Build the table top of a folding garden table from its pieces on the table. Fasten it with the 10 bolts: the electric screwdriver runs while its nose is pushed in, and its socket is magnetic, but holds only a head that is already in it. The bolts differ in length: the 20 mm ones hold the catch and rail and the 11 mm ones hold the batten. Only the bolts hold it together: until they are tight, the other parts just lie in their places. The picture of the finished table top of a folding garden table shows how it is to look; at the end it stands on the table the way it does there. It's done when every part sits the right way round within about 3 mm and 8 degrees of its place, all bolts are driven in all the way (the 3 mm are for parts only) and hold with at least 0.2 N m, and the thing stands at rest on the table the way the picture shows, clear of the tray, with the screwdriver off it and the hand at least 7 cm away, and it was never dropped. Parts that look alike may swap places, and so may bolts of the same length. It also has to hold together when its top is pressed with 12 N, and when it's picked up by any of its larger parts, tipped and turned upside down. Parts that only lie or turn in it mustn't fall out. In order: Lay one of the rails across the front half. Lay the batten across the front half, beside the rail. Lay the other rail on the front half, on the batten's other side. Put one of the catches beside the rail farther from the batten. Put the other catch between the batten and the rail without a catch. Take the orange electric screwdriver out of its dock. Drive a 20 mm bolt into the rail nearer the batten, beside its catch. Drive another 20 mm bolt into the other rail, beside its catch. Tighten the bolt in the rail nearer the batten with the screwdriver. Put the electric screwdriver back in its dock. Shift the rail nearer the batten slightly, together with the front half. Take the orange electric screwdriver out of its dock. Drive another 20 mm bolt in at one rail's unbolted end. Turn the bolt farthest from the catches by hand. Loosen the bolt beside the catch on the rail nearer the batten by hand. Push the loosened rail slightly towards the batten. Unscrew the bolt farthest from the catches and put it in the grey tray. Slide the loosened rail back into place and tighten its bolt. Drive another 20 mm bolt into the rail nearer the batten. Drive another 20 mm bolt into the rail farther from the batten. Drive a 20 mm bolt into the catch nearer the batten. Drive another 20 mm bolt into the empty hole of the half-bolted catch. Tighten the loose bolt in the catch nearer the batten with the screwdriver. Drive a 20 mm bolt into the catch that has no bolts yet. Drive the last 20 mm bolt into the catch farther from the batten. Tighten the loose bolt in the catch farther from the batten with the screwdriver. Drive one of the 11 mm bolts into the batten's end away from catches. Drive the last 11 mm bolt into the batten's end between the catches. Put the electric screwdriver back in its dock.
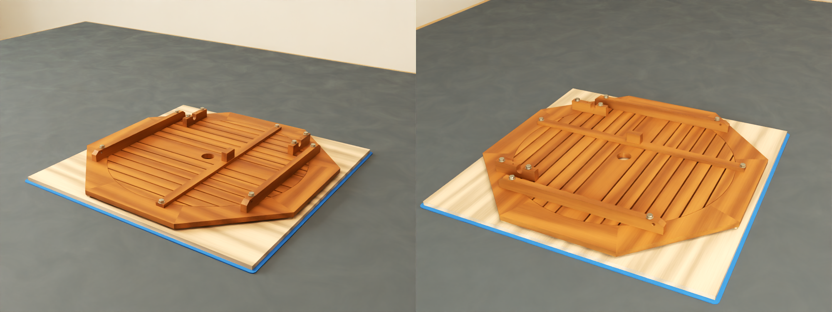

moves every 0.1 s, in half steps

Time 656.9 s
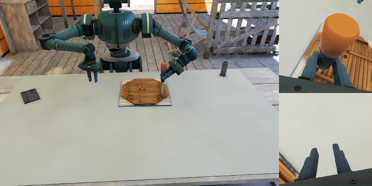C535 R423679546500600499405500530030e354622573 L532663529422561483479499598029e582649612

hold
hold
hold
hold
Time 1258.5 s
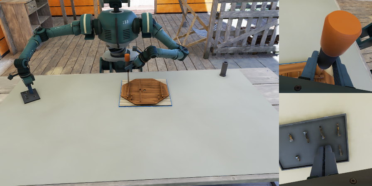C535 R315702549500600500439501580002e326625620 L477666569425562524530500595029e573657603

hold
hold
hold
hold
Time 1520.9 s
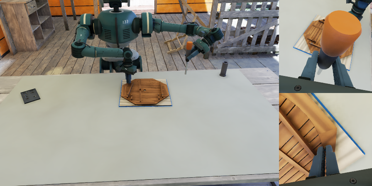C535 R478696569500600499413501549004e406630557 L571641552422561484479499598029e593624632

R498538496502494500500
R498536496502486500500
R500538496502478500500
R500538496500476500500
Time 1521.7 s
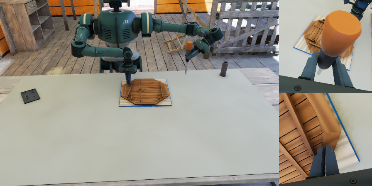C535 R478696569500600499403500525004e406628557 L571641552422561484479499598029e593624632

R500536496500476500500
R500538496500476500500
R500536496502476500500
R500536496502476500500
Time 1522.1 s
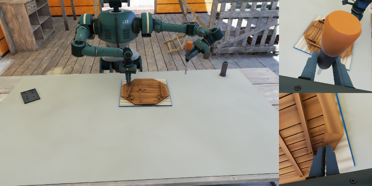C535 R478696569500600499400500508004e406628557 L571641552422561484479499598029e593624632

R500538496500482500500
hold
hold
hold
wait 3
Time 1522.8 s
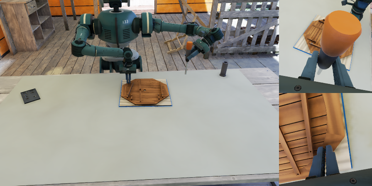C535 R478696569500600499400500499004e406627557 L571641552422561484479499598029e593624632

hold
hold
hold
hold
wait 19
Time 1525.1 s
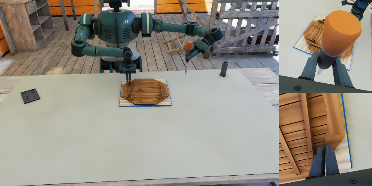C535 R478696569500600499400500499004e406627557 L571641552422561484479499598029e593624632

hold
R500536496502492500500
R500536496502478500500
R500538496502468500500
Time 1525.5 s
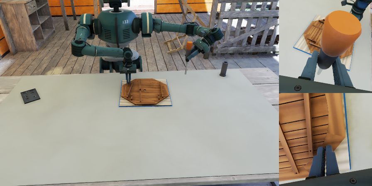C535 R478696569500600499400500492004e406627557 L571641552422561484479499598029e593624632

R500538496502464500500
R502536496502464500500
R502536496502464500500
R502536496500462498500
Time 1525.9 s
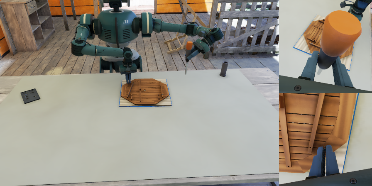C535 R478696569500600499406500466004e407626557 L571641552422561484479499598029e593624632

R502536496500462498500
R502536496500464500500
R502536496500464500500
R502536496502462500500
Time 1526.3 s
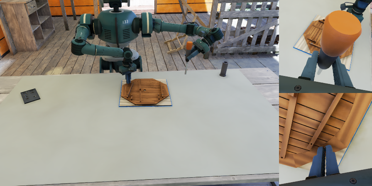C535 R478696568500600499418500442004e407625557 L571641552422561484479499598029e593624632

R502536496502462500500
R504536498500464500500
R504536498500464500500
R504536498502464498500
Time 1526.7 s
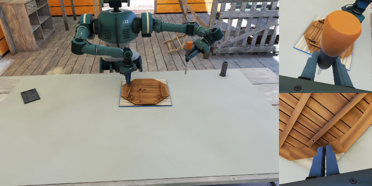C535 R478696568500600499437499422004e407624557 L571641552422561484479499598029e593624632

R504536498502464498500
R504536498502462500500
R504536498500462500500
R504536498500472500500
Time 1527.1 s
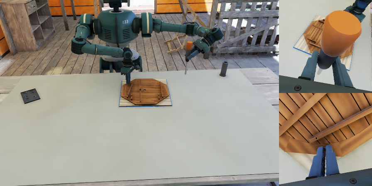C535 R479696568500600499460499408004e407623557 L571641552422561484479499598029e593624632

R504536498502486498500
hold
hold
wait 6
R504528498
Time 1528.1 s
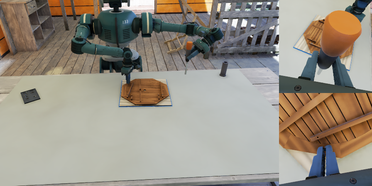C535 R479696568500600500466500406004e407623557 L571641552422561484479499598029e593624632

R504518498
R504510498
R504502498500500500515
R504498498500500500507
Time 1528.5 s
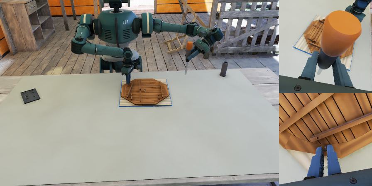C535 R479696568500600500466500406013e407623556 L572641551422561484479498598029e593624632

hold
hold
R500500500
hold
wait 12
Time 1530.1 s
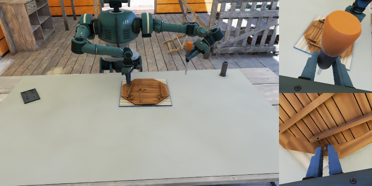C535 R479696568500600500466501406011e407622557 L572641551422561484479498598029e593624632

hold
hold
hold
hold
hold
hold
hold
hold
hold
hold
R500502502
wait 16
R500500500500504500500
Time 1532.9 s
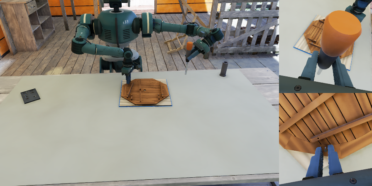C535 R479696568500600500466501406011e407623557 L572641551422561484479498598029e593624632

R500500500500540500500
R500500500498582500500
R500500500498602500500
R500500500500606500500
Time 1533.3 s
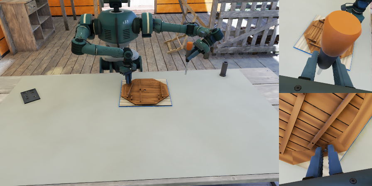C535 R479696568500600499419500442011e407624557 L572641551422561484479498598029e593624632

R498500500500608500500
R498500500500608500500
R500500500500606498500
R500500500500606500500
